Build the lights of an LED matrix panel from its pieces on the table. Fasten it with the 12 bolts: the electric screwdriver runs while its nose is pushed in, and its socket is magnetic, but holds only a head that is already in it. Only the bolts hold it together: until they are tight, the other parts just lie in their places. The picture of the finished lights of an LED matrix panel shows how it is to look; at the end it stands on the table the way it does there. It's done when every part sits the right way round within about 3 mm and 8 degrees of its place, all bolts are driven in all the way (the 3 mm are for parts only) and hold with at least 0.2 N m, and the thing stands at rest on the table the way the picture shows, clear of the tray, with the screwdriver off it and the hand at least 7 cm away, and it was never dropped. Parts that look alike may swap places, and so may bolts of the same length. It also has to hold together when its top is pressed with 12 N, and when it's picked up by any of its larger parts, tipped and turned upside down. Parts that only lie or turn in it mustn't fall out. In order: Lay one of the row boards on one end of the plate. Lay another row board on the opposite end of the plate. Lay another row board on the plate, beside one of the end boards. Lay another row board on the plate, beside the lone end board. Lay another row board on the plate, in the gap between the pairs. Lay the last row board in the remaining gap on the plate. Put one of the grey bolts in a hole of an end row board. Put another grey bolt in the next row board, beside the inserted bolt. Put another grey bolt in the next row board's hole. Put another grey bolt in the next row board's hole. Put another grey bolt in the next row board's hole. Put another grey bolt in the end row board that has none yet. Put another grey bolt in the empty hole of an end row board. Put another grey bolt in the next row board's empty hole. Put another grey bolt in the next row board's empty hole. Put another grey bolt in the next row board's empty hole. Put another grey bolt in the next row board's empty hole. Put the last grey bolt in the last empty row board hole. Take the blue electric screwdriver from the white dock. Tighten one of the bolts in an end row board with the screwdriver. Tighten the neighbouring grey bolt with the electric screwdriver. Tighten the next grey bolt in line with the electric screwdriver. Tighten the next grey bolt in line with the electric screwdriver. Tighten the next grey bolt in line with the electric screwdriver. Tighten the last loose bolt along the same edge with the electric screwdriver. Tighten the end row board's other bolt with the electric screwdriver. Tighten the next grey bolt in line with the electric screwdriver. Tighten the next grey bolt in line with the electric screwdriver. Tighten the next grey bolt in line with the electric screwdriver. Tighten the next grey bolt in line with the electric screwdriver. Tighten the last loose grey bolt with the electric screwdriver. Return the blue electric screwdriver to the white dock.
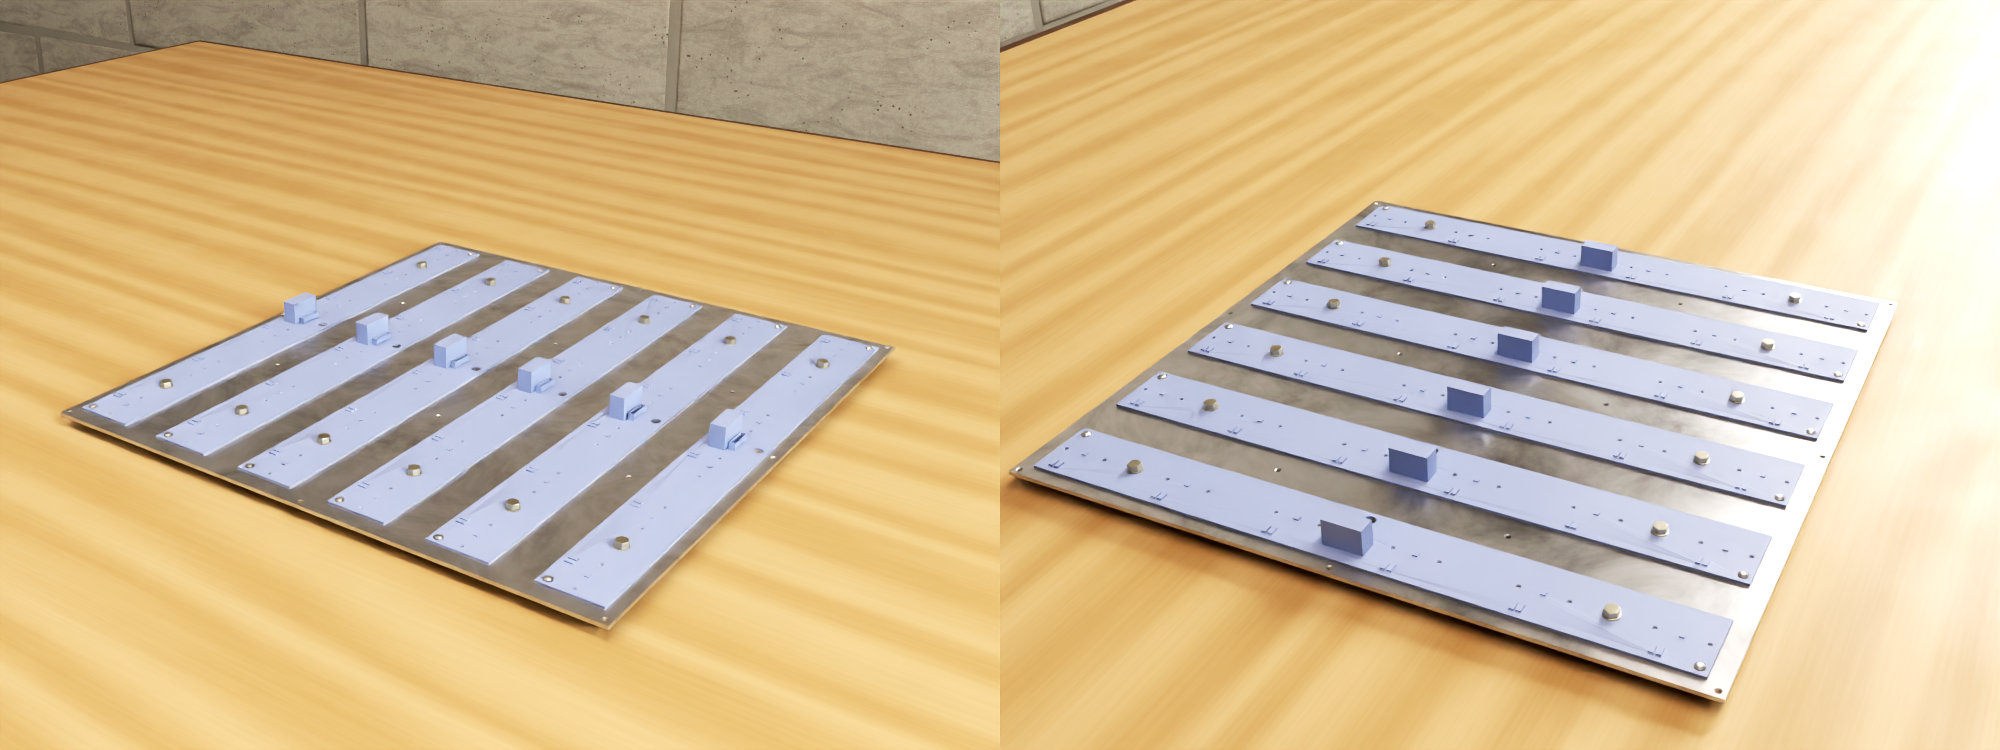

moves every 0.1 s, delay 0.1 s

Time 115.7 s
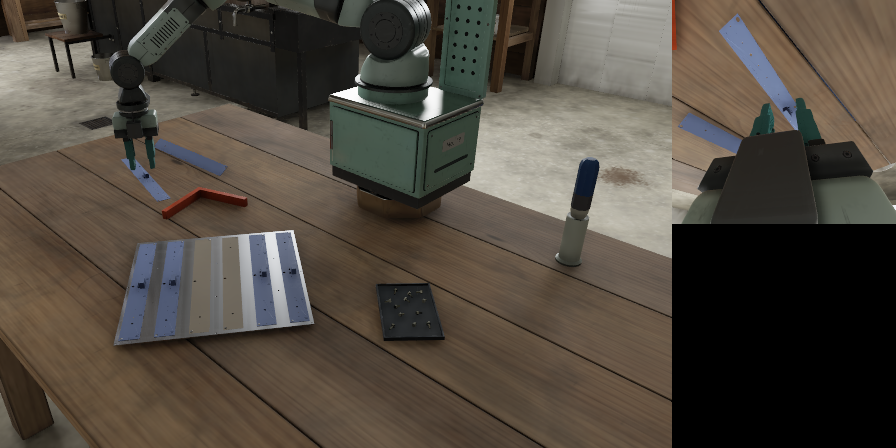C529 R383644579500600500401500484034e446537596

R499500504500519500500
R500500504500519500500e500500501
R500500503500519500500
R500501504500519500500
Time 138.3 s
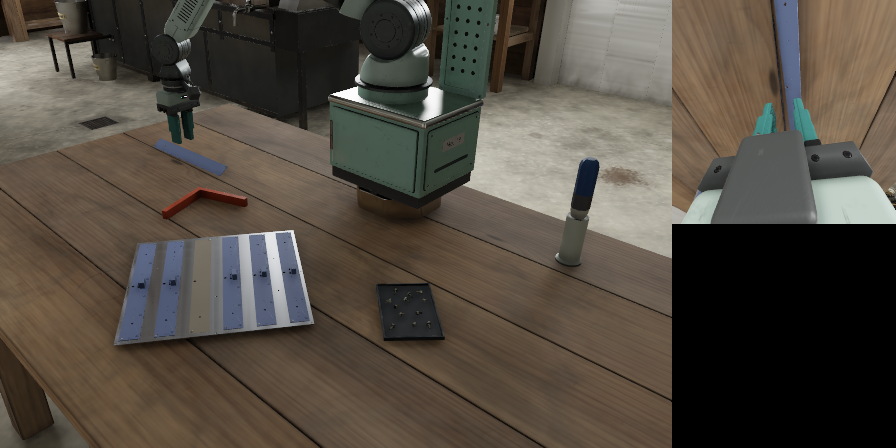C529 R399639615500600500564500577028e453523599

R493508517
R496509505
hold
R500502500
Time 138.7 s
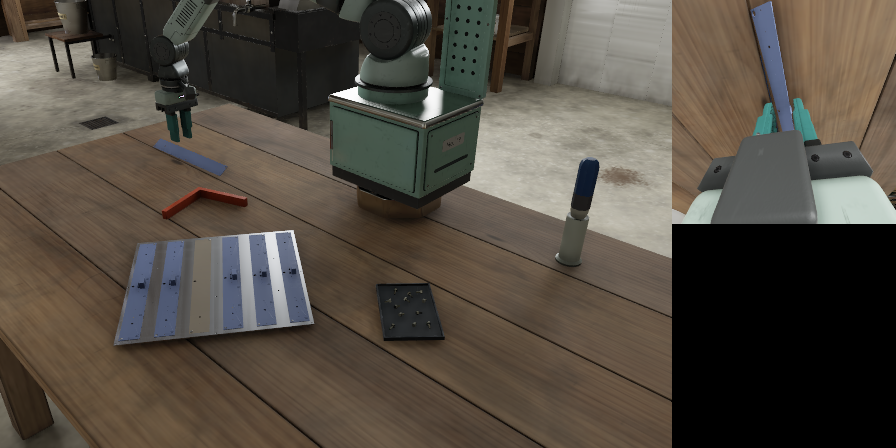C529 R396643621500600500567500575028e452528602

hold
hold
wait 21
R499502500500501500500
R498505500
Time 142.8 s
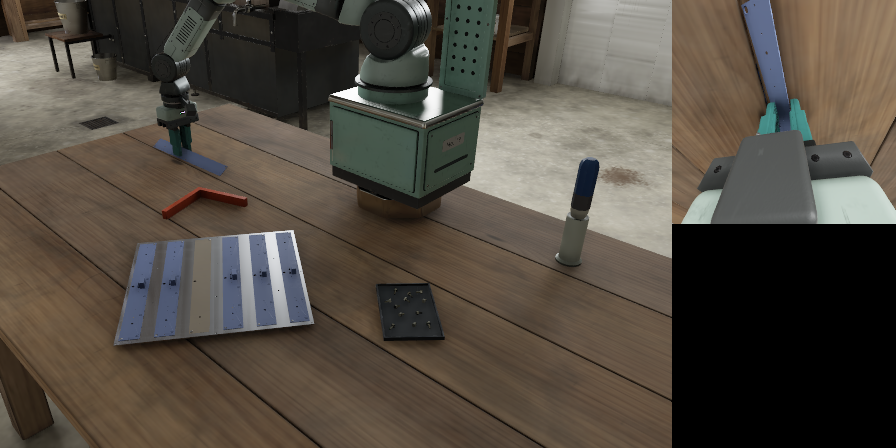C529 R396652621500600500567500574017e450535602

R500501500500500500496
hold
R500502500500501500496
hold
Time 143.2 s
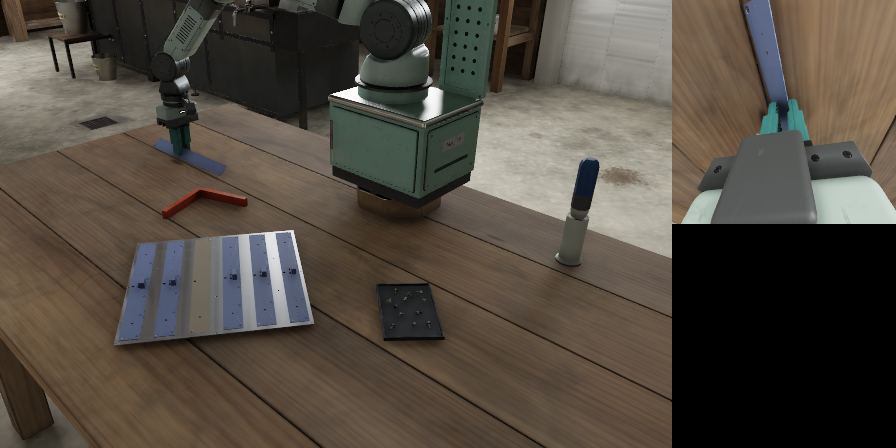C529 R396651621500600500567500574014e450534602

R501503501501500500496
hold
R501502501
R501500501
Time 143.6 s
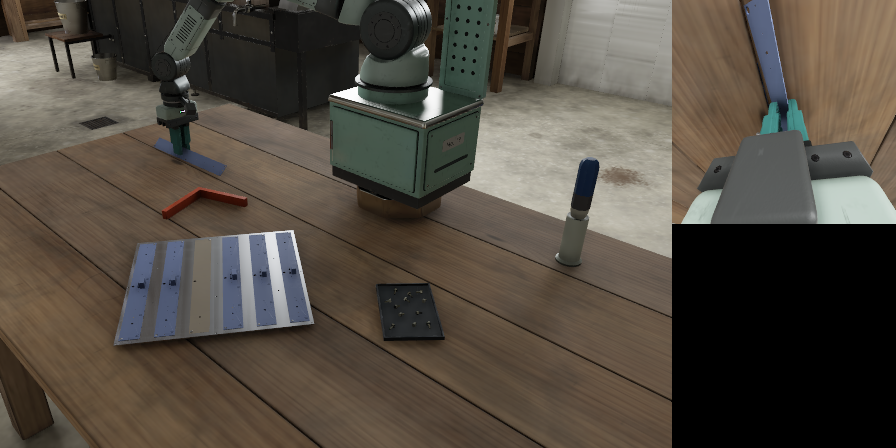C529 R396651621499600500567500574013e450534602

R501499501500501500506
R501498501500500500506
R501498501500500499506
R501497501501500499506
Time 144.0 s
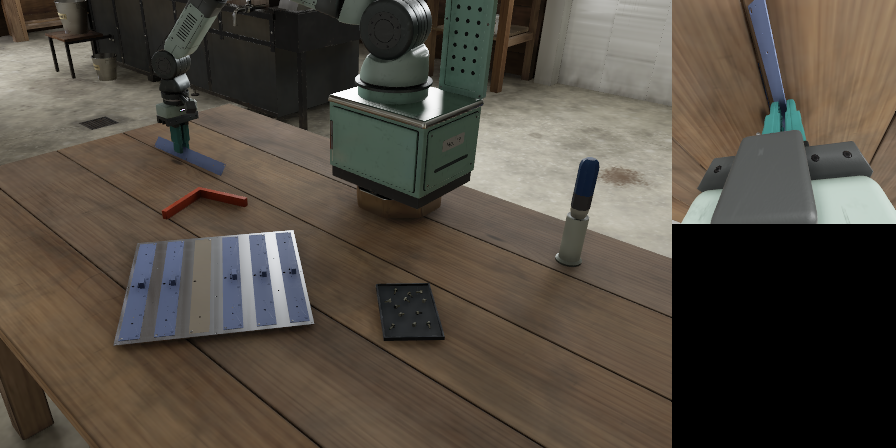C529 R396650621499600500567501574009e450533602

R501497501501500500506
R500496501500500500506
R500497500500500500506
R500498500500500500506
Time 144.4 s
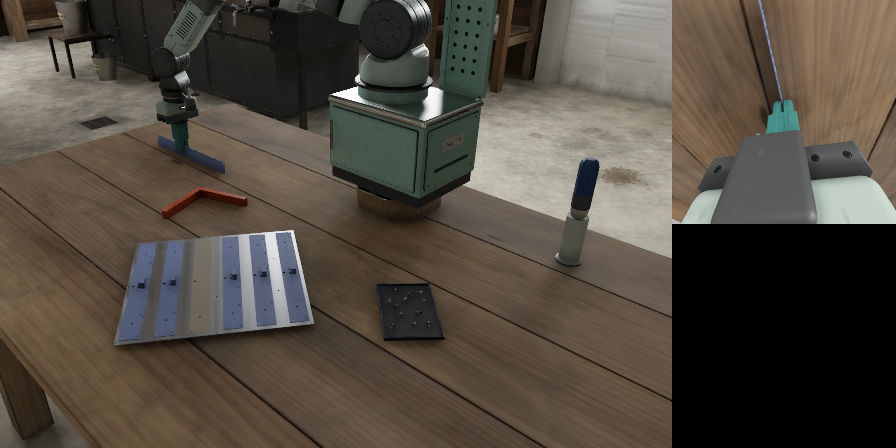C529 R396649621500600500567500574001e450532602

R500499500500500500506
hold
hold
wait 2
R500499500500500500515
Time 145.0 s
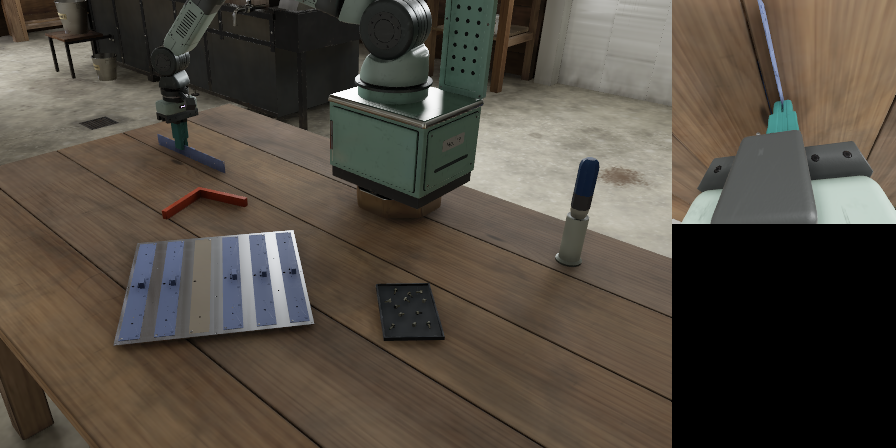C529 R396648621500600500567500574001e451532602

hold
R500500500
hold
R500501500
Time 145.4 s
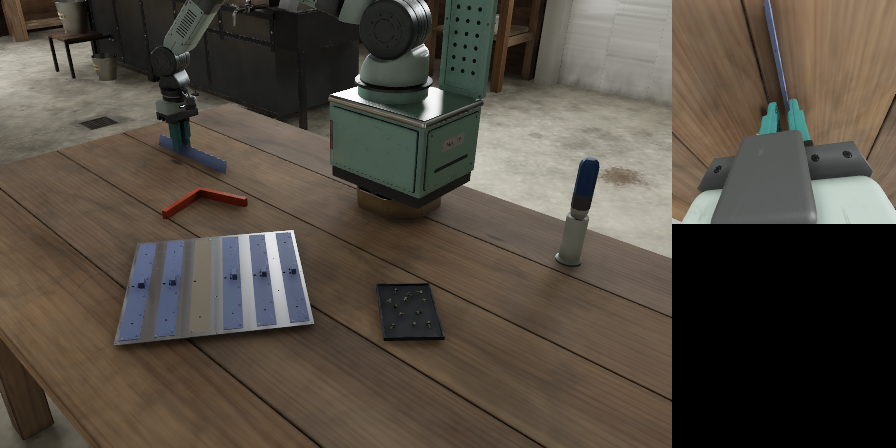C529 R396648621500600500567500574016e451532602

R499504499
R498508498500500500506
R498509497
R497507496e498507501
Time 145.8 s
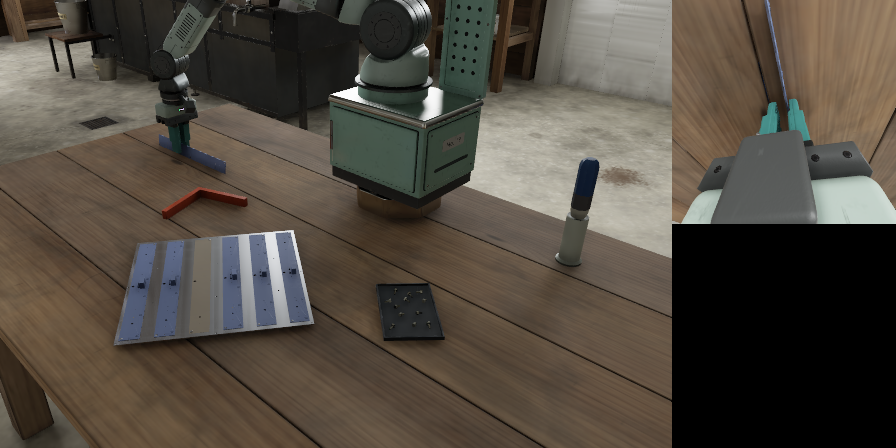C529 R395651621500600500567500574020e450533602

R495503495
R495501495
R495500494
R495500495
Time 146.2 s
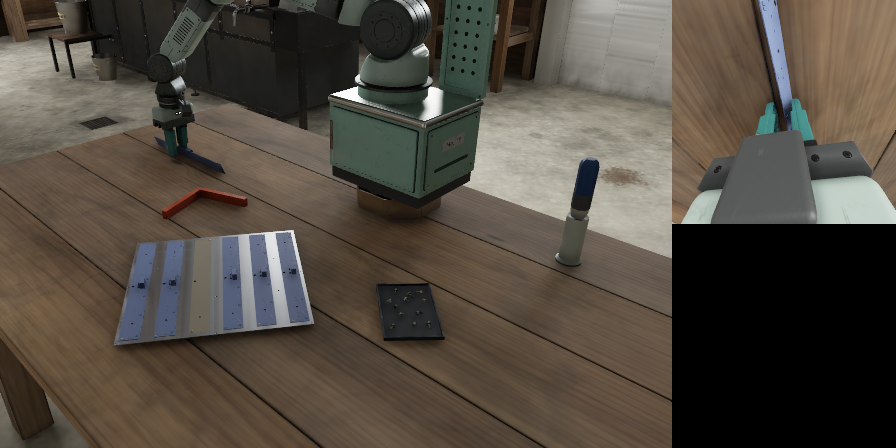C529 R393652618500600500567500574022e449536601

R496500496
R497500496
R498500497
hold
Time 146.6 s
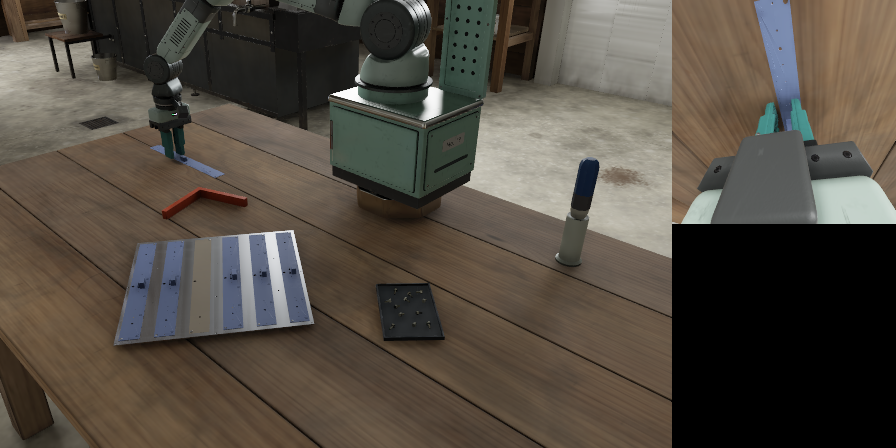C529 R392652616500600500567500574022e448536599

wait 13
R500498500
R500492500500501500500
R500486500500503500512
R500484499500509500500
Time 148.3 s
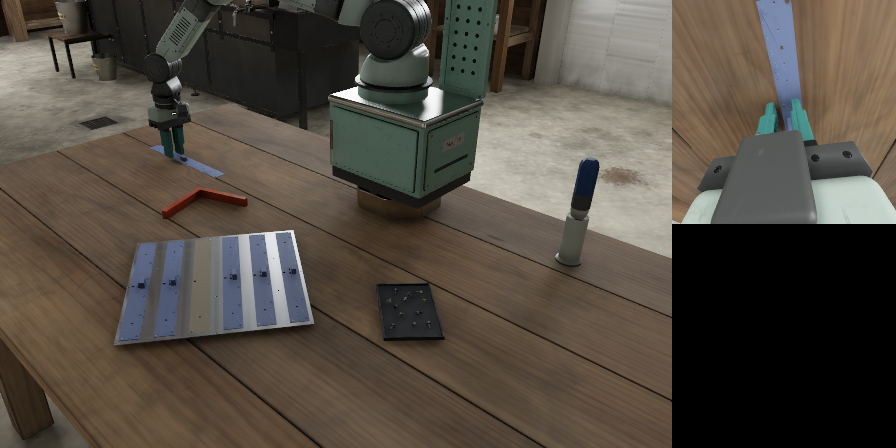C529 R392649616499600500568500573022e449534599

R501485498500515500500
R502489498500518500500
R503495498500519500500
R504499498500519500500
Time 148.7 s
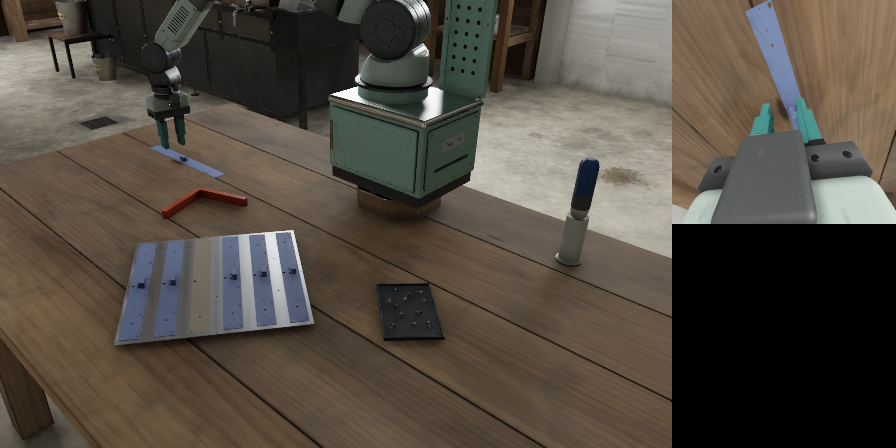C529 R392644616499600500581500559034e449530597

R504500498500519500500
R503500498500519500500
R503500497500519500500
R503500498500519500500
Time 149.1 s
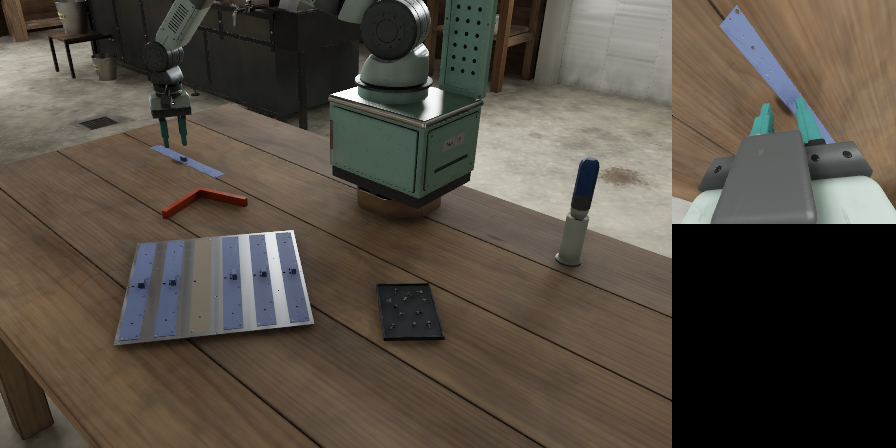C529 R394644615499600500594500533034e448528594

R503500499500519500500
R503500498500519499500
R503500497500519500500
R503500498500519500500
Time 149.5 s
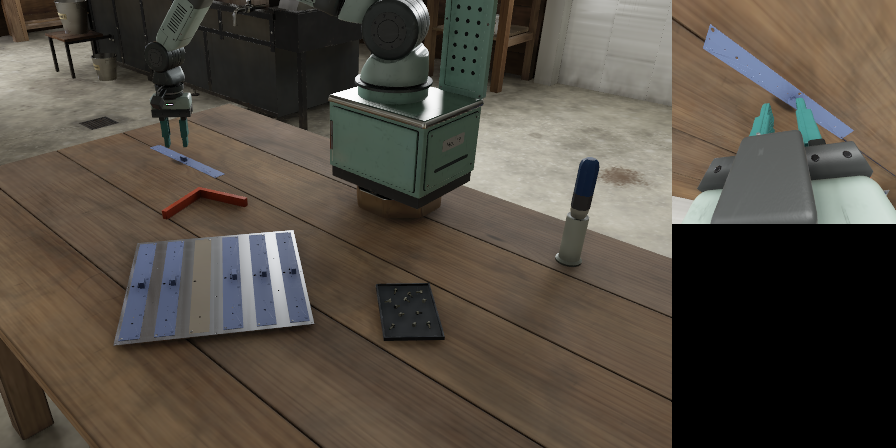C529 R395644614500600500600500505034e447527591

R502500498500518500500e500498497
R503500498500519500500
R503500498500519500500
R503500497500519500500
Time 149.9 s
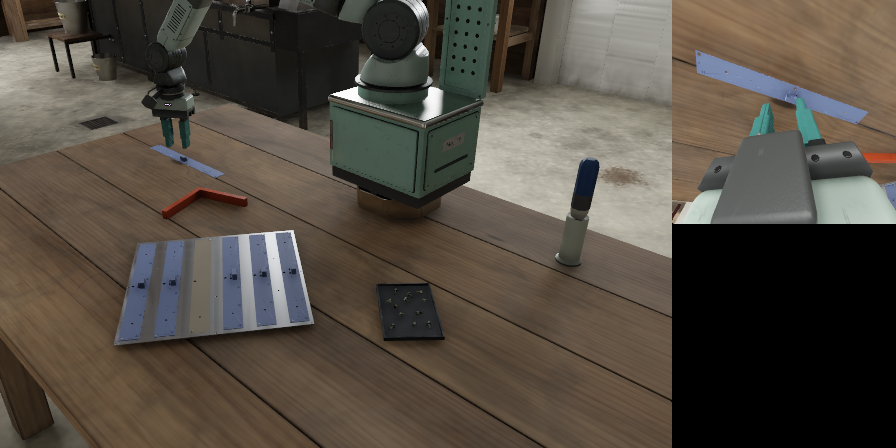C529 R396644613500600500596500472034e447526588

R503500498500519500500
R503500498500519500500
R503499498500518500500
R502499497500515500500
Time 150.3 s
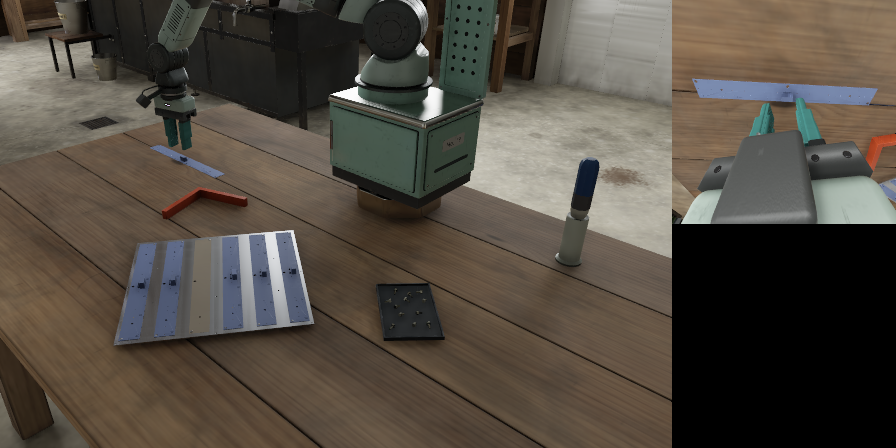C529 R398644612500600500586500448034e446525585

R501499498500512500500
R501500499500507500500
R501500500500504500500
hold
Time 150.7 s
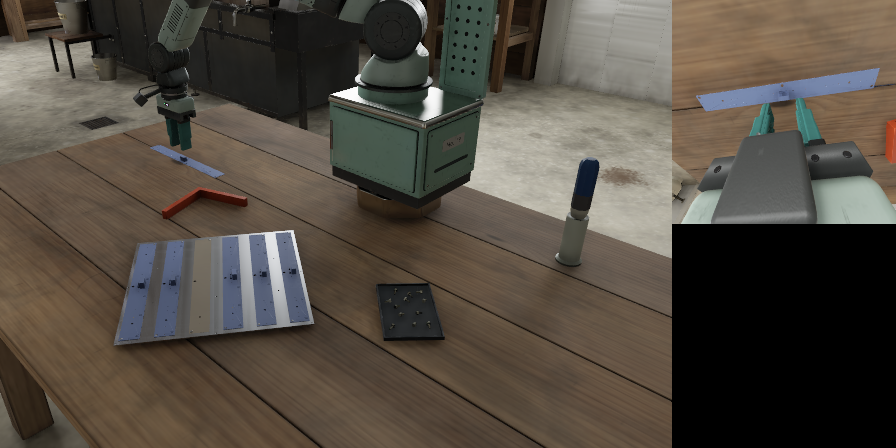C529 R398644611500600500575500434034e446525583

hold
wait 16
R500504500
R500511500500501500500
R500515501
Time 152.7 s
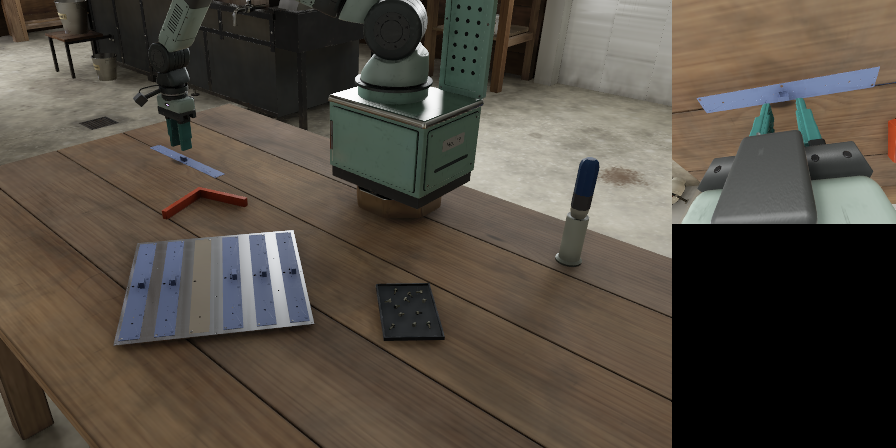C529 R398644611500600500574500433034e446525583

R500516501
R500515500
R501512500
R501507501
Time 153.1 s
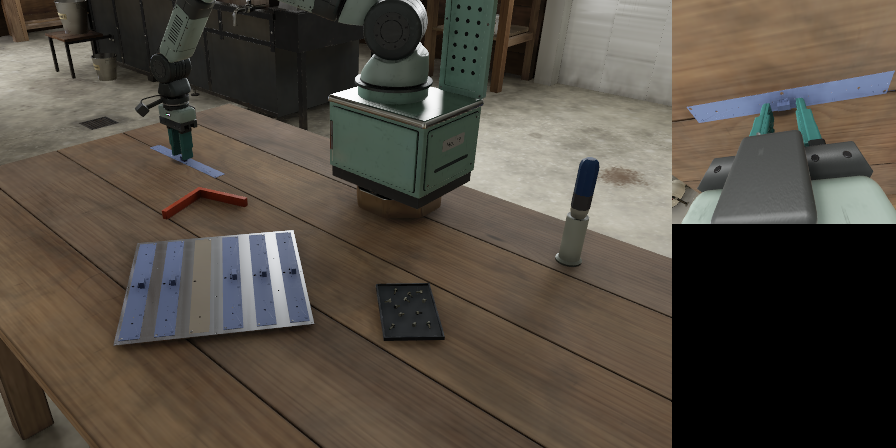C529 R398652611500600500574500432034e444531584

hold
R500501500
R500500500500501500466
hold
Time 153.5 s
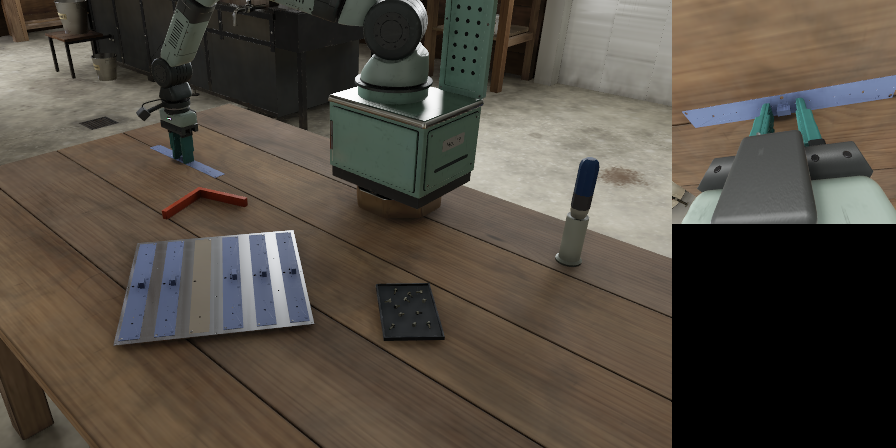C529 R399653612500600500573500432034e444532584

R500500500500500500500
hold
hold
hold
hold
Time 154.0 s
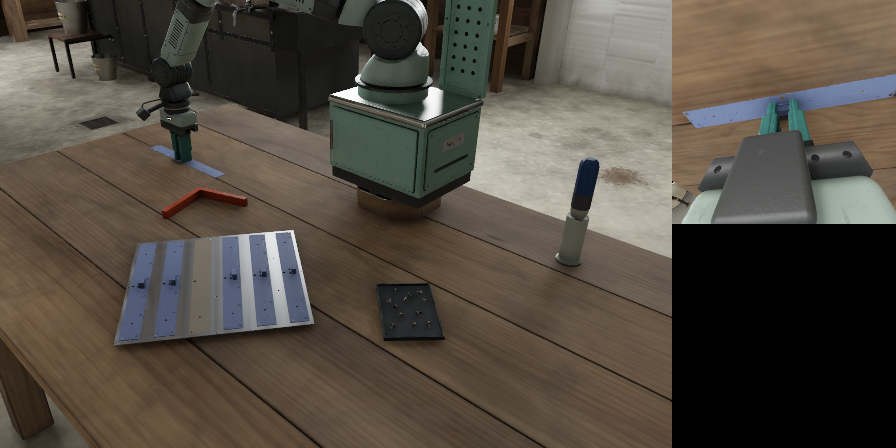C529 R399653612500600500573500432017e444532584

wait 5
R500499500
R500493500
R500485498500499500500
R502474489500495500500
R505470479500490500500
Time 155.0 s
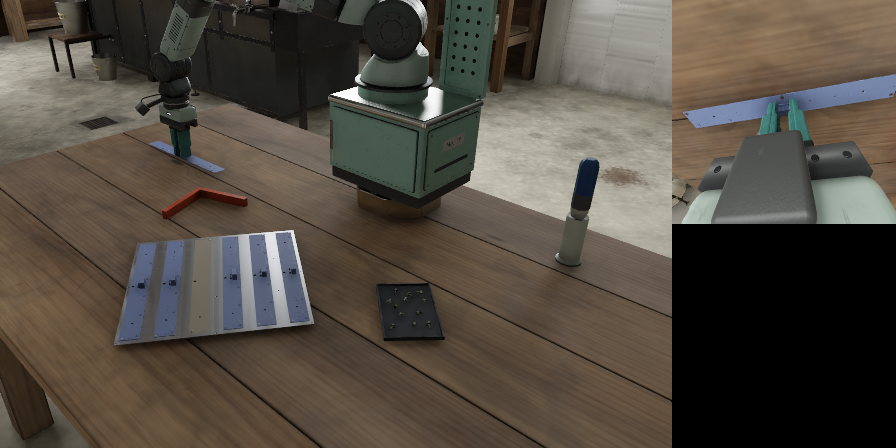C529 R399648611500600500574500433017e444529584

R508477471500485500500
R510488466500482499500
R511496462500481499500
R511500462500481500500
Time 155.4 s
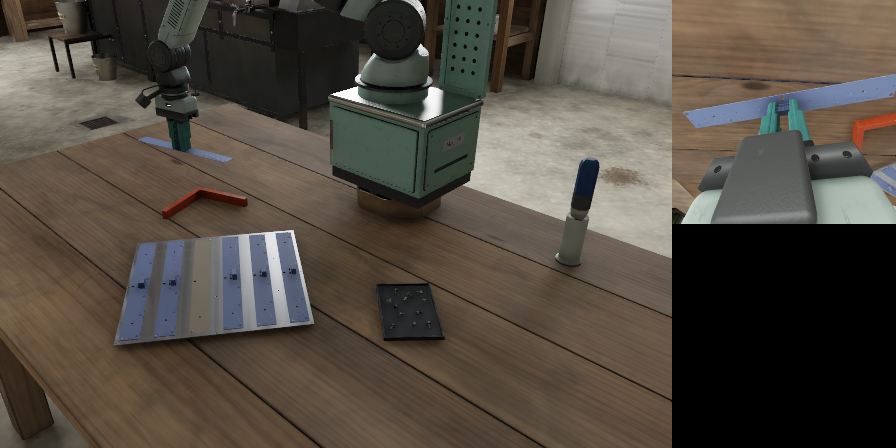C529 R402640597500600500588500452017e448518577

R511500463500481500500e504489488
R511499462499481500500
R511499463499481500500
R511500463500481499500
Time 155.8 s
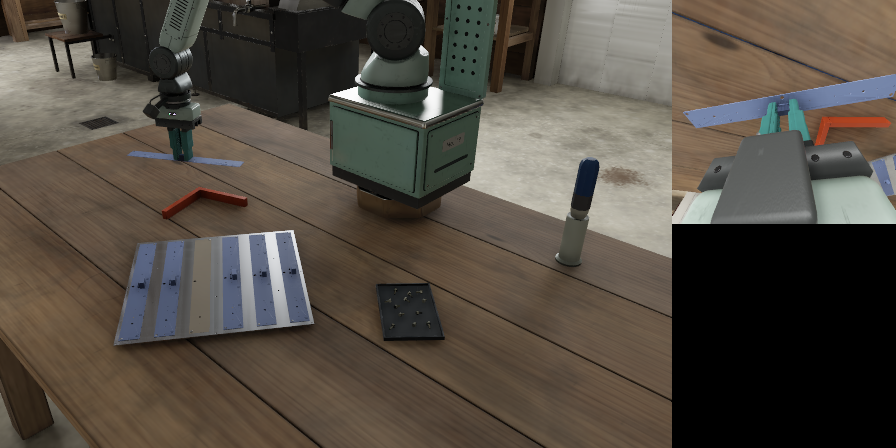C529 R407640581500600500598500479017e449513571

R511500463500481499500
R512500461500481500500
R512499462500481500500
R511499462500481500500
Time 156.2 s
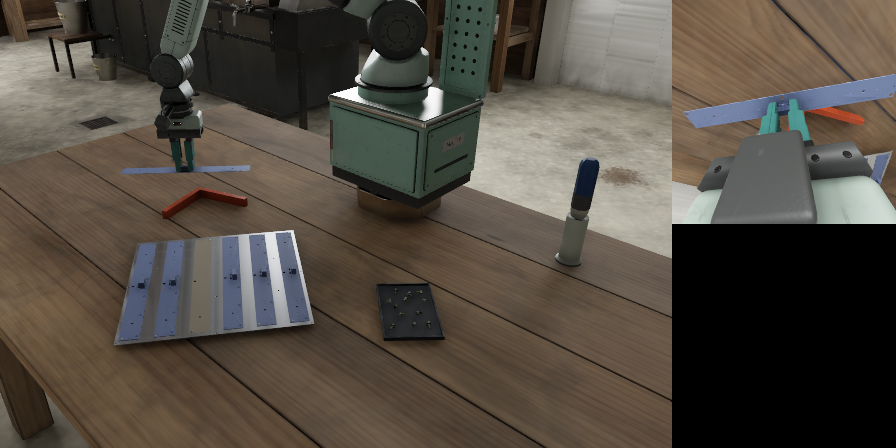C529 R412640564500600500600500509017e451510562

R511500463500481500500
R512500462500481500500
R512500462499481500500
R512500462500481500500
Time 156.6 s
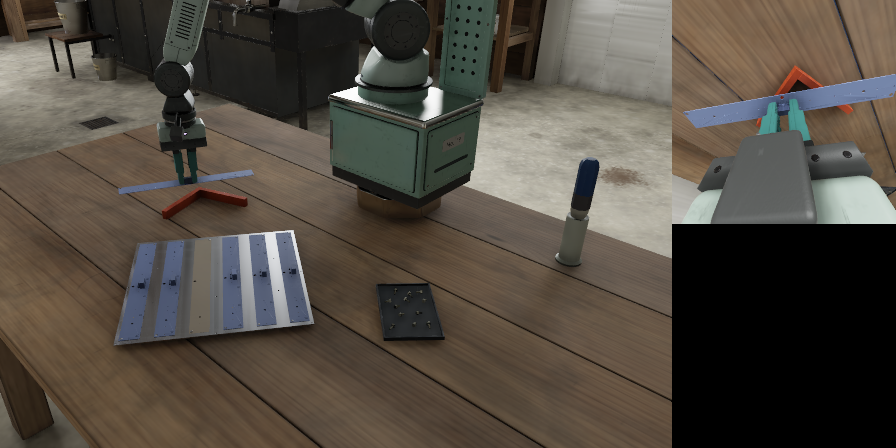C529 R418640545500600500591500541017e453507550

R512500463500481500500
R511500463500481500500
R510502463500481500500
R511502462500481500500
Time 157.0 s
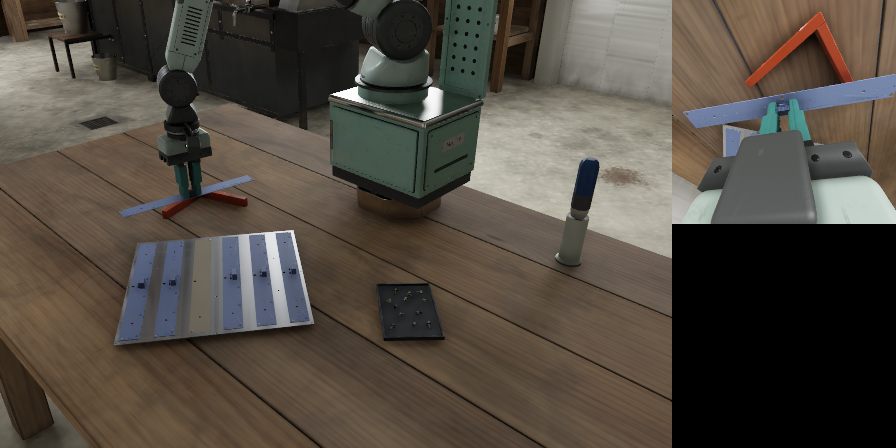C529 R422640531500600500578500563017e455507543

R511501462500481500500
R511500461500481500500
R511500463500481500500e505502484
R511500465499482500500
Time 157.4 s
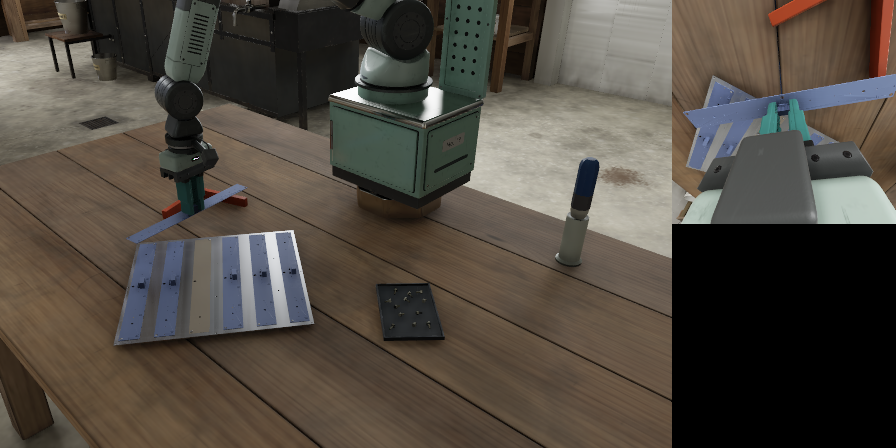C529 R427640512499600500554500584017e458508531

R512500464499482500500
R512500463500481500500
R511500463500481500500
R512500463500481500500
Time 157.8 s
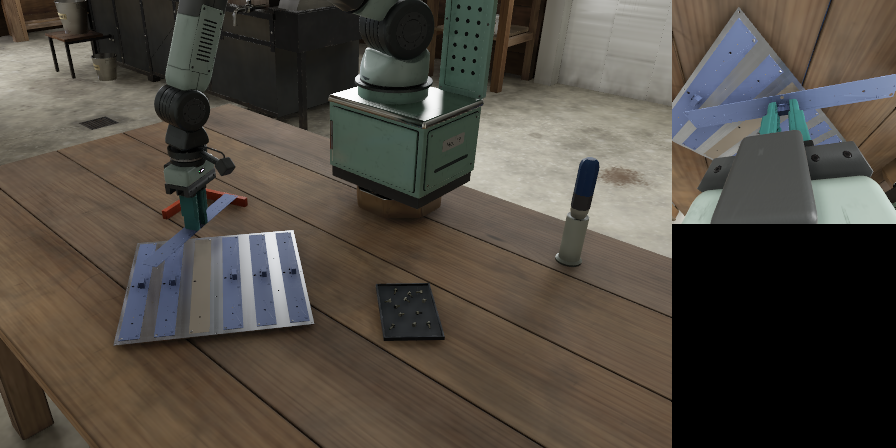C529 R432640496500600500527500596017e460510523

R511500463500481500500
R511500462500480500500
R511501464500481500500
R511504465500482500500
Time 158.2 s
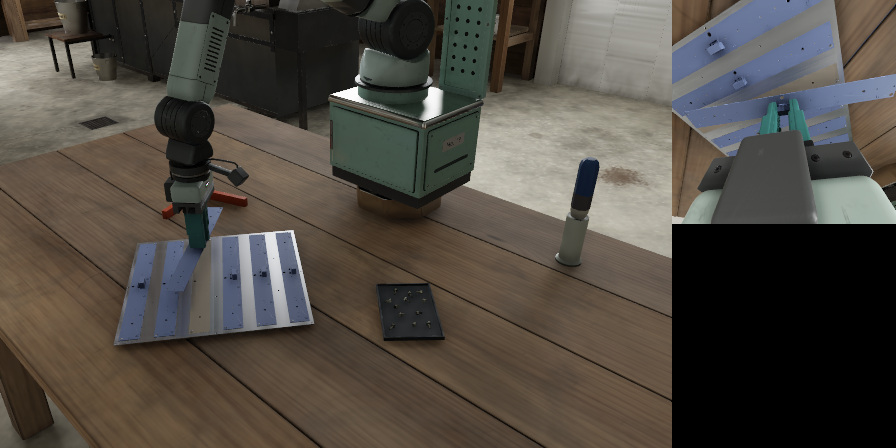C529 R436640482500600500502500600017e462512517

R508510472500487500500
R506515481500491500500
R502515490
R500511497
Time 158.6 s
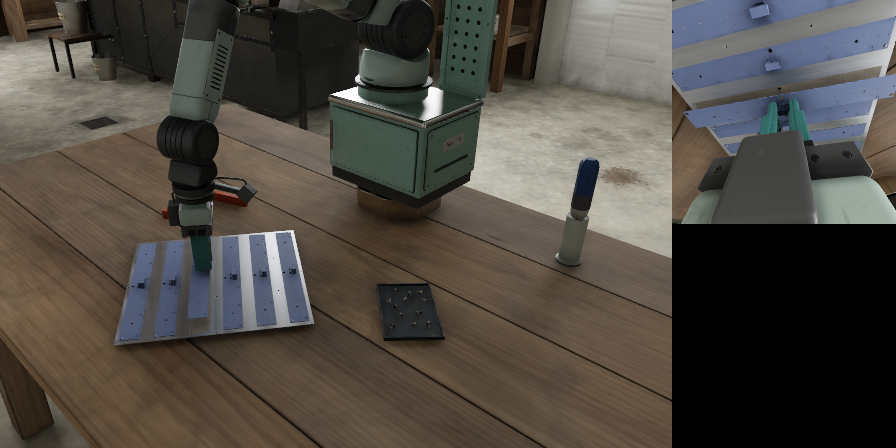C529 R440645471500600500484500599017e464518510

R499506500
hold
hold
hold
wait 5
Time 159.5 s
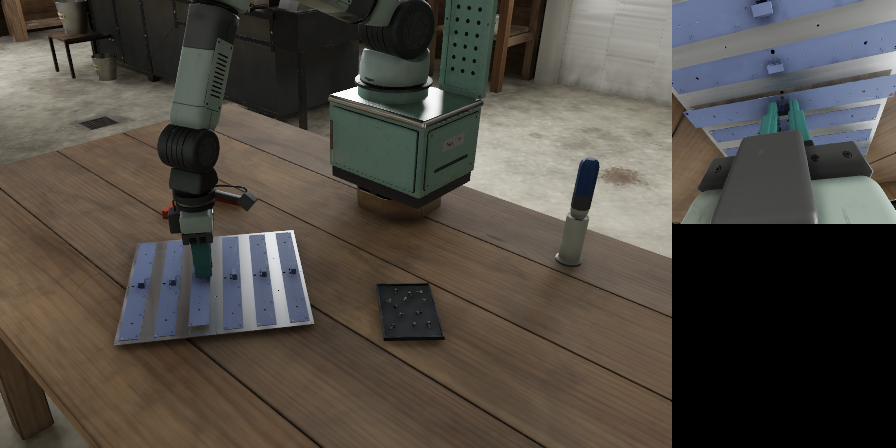C529 R440647471500600500484500599017e463520509

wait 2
R500501500
R499503500
R499505500
R499505500499500500500
R499505500
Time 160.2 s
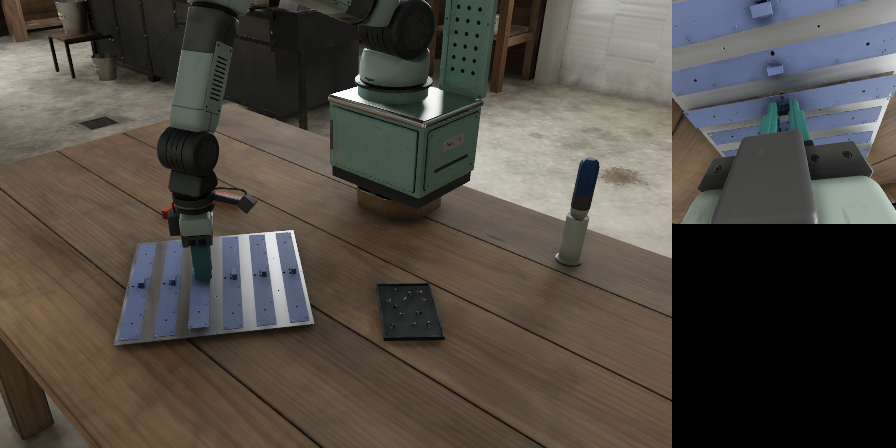C529 R439649471500600499484501599017e462522509

R500504500
R500503499
R500502499
hold
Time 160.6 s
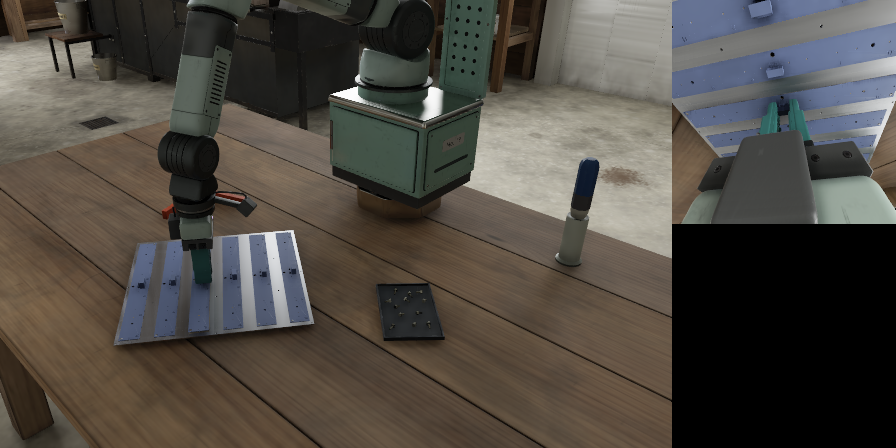C529 R439651471500600499484501599017e462523508

R500500500
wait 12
R500500500500500500514
R500500500500500500511
hold
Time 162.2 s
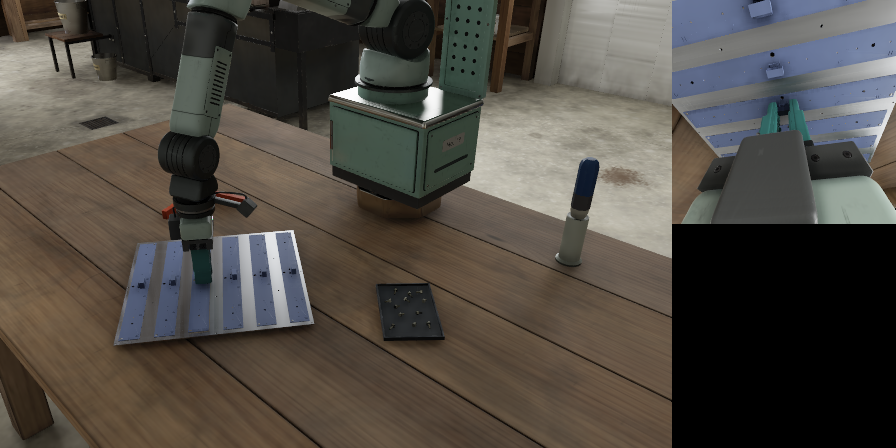C529 R439651471500600499484501599017e462523508

hold
hold
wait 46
R500495500
R500489500
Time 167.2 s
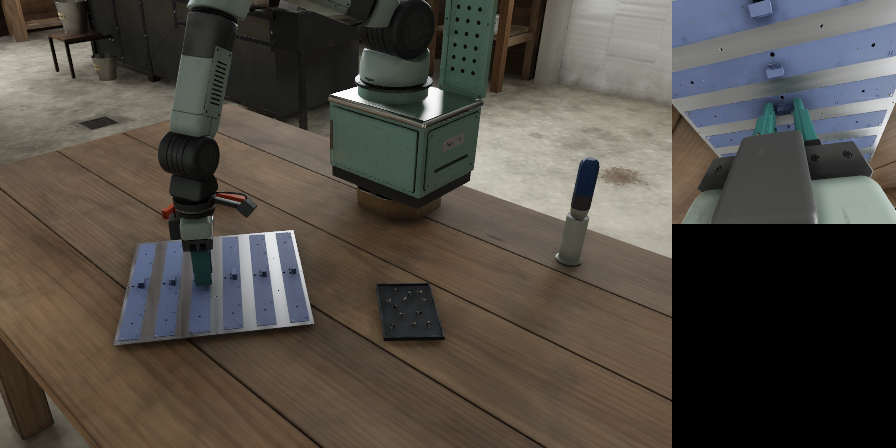C529 R439650471500600499484501599028e462522508

R506479499500500498500
R515471497501501496540
R530473492502502492540
R545483488502502488540
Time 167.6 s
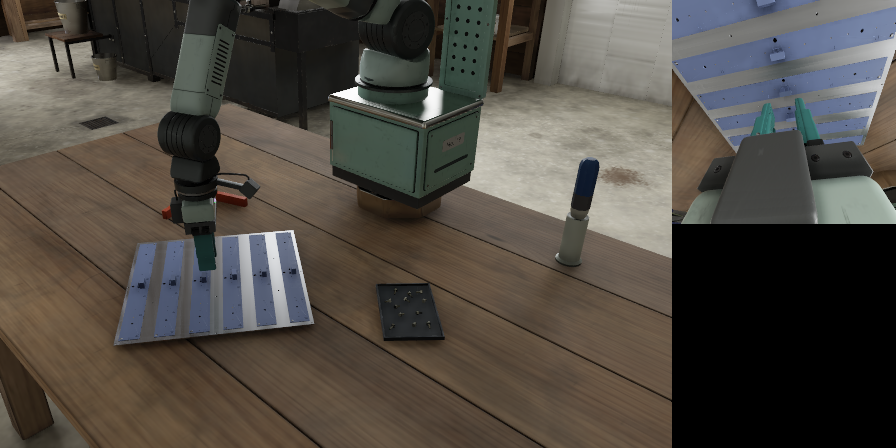C529 R443640469504600500485501599039e464516511

R551492486502502486540e499501500
R553497485502502485533
R553499485502503484500
R553498484502503484500
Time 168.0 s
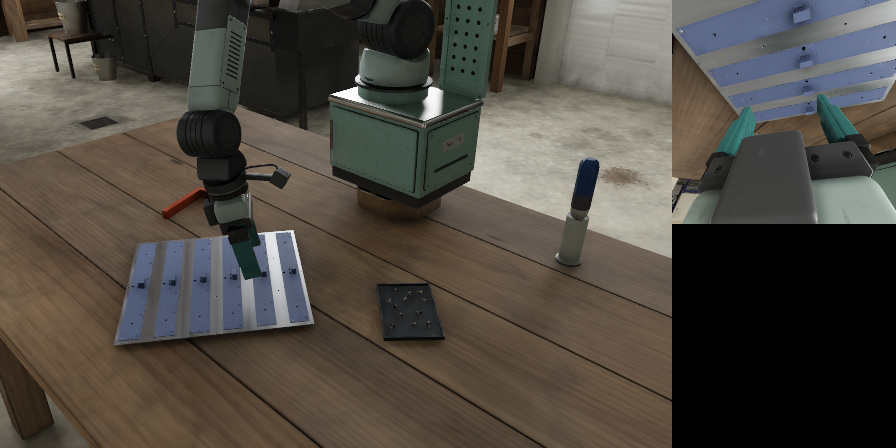C529 R469637462527596502489501599094e465516510

R552498484502503485500
R552498484502503485500
R553499484501503485500
R553498485501503485500e495519493
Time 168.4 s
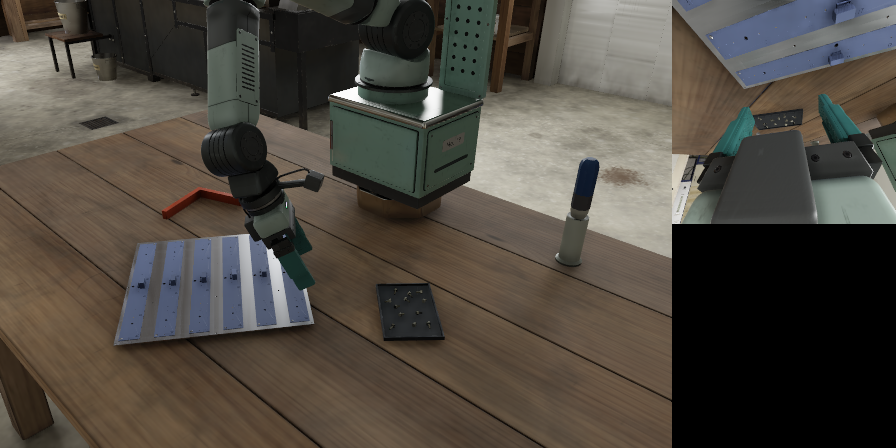C529 R492636455548588503494500600094e465522505

R550498486501502485500
R547498486500502486500
R542498488500502488500
R533498491500502490500
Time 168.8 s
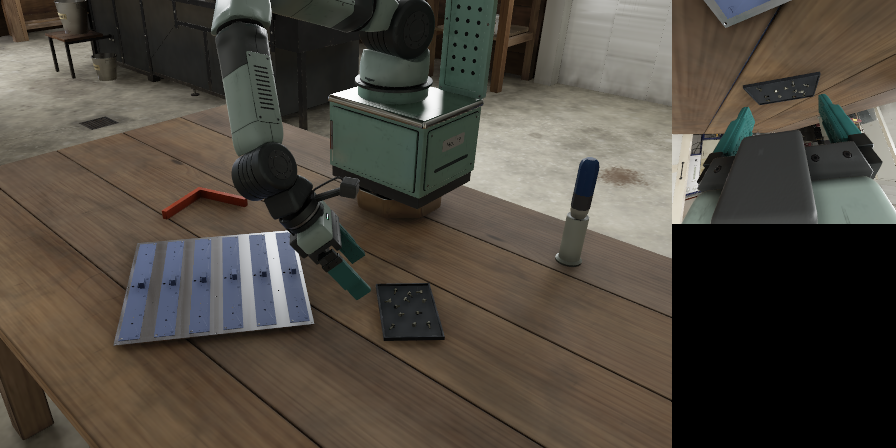C529 R512635449565576502497500600094e464530502

R523499493500502493500
R513500496500501496500
R507500499
R502500500500500499500
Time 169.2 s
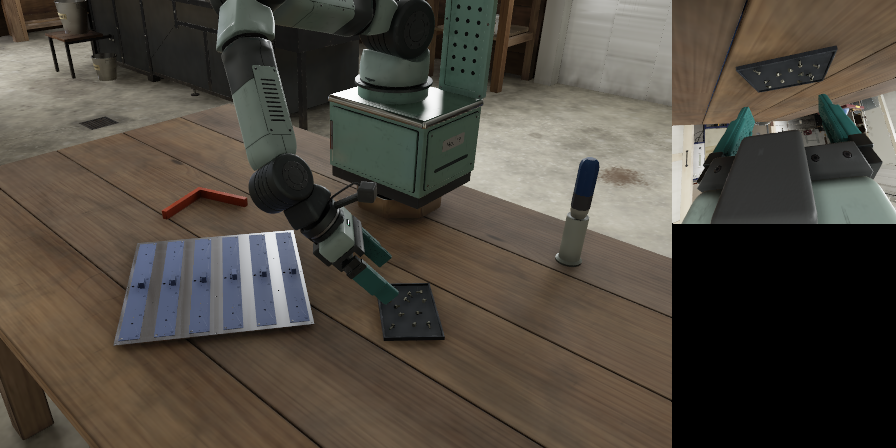C529 R519635447570571501498500600094e464534500

hold
hold
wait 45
R500500500500500500460
R502501500500499499460
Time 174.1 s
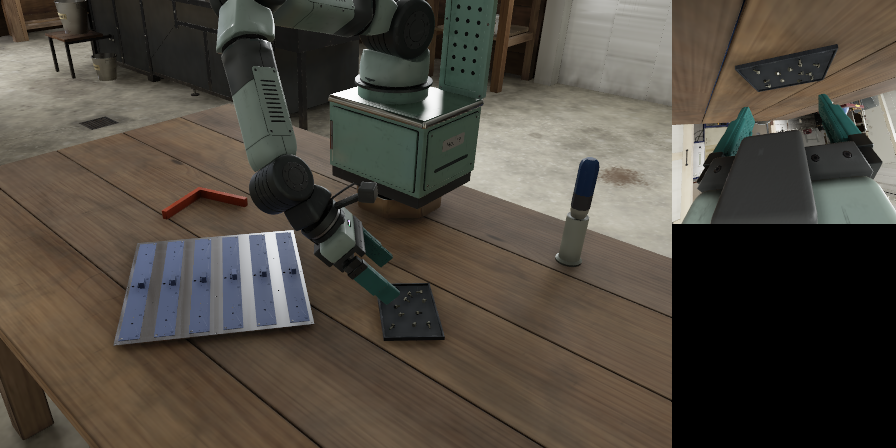C529 R519635447571571501498500600094e463534501

R504502500500497498460
R508503501500494496460
R513503501501491495460
R518505502501489493464
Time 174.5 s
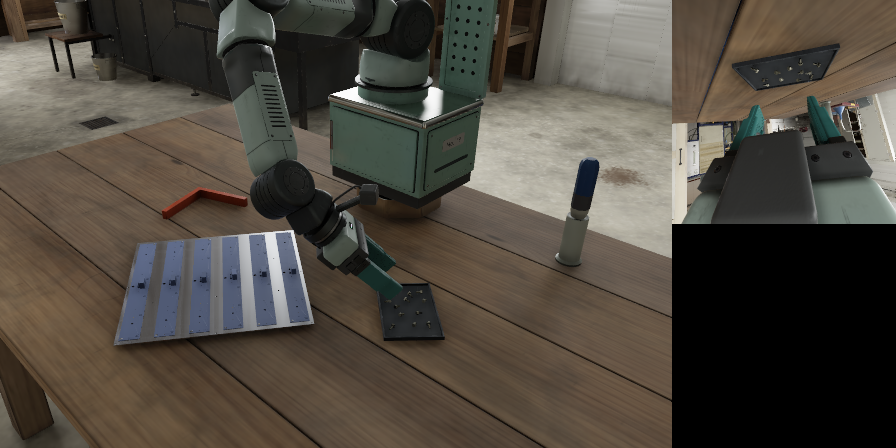C529 R522636447573568506492500600049e464538498

R521507502501487492500
R520509501502487492500
R519510500502487492500
R513515499502491494500
